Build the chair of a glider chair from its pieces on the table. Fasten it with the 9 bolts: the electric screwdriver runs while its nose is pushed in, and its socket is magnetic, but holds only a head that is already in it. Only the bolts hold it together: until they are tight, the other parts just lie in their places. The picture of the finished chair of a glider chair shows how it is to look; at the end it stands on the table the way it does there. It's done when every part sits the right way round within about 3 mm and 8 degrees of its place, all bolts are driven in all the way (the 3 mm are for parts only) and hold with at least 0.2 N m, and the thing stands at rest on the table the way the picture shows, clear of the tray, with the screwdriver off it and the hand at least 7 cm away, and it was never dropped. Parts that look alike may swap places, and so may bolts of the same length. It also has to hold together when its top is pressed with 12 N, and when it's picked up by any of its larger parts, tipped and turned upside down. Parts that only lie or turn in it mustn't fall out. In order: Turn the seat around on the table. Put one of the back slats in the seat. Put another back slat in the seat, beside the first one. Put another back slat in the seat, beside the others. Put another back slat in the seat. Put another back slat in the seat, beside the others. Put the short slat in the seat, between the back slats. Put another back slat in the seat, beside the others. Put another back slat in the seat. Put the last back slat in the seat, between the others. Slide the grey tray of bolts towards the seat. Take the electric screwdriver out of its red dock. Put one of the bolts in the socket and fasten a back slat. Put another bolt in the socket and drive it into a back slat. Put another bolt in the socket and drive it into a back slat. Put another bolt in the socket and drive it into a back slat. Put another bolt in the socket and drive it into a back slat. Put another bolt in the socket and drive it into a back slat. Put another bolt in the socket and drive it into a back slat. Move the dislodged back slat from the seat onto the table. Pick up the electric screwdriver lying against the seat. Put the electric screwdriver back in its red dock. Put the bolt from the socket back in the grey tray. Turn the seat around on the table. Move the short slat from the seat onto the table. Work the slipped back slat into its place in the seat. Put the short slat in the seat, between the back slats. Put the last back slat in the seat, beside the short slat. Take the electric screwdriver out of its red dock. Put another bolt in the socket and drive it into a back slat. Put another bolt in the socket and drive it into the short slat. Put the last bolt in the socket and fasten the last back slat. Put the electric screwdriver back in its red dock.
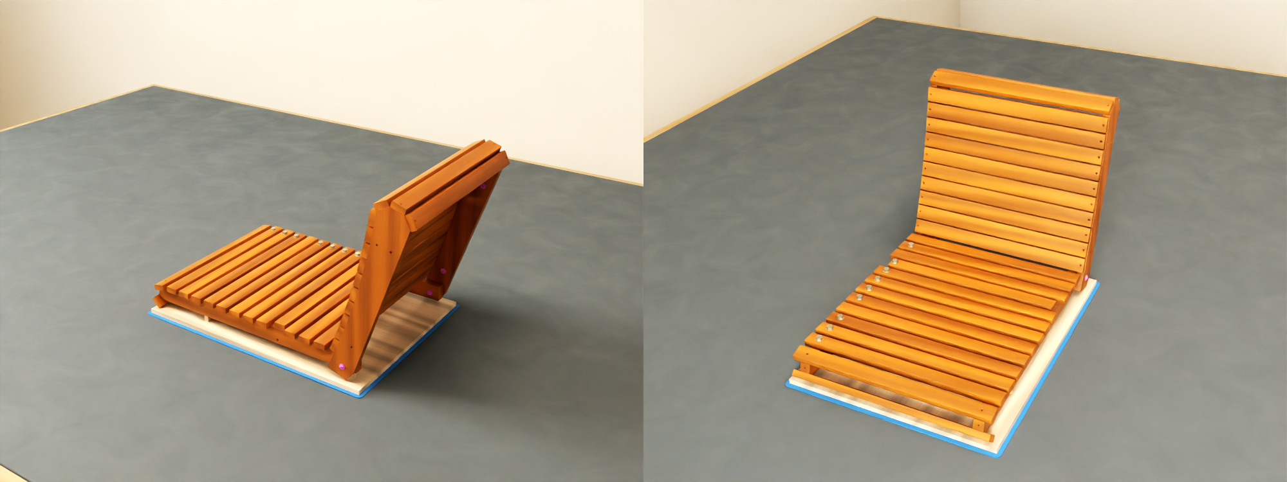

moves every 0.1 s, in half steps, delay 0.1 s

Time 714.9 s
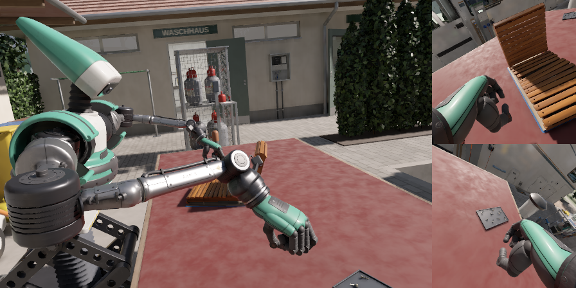C513 R533595386504600504590498456005t518533607i518561608m506543574r490540566l479539560e436541349 L492601574496595468402502518005t518468607i518438608m506457574r490460566l479461560e388538598

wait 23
R503502499500502500500
R513510502500510500500
R526518505503520499500
R541528507503532499500
R552534508504540498500
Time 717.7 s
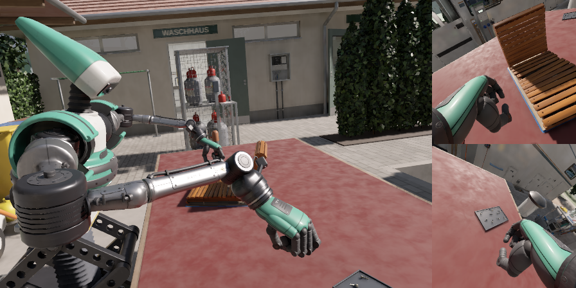C513 R536596386505600505587498450005t518533607i518561608m506543574r490540566l479539560e439543351 L492601574496595468402502518005t518468607i518438608m506457574r490460566l479461560e388538598

R560540511504544498500
R563542510502546497500
R559540508501544498500
R549536506501538498500
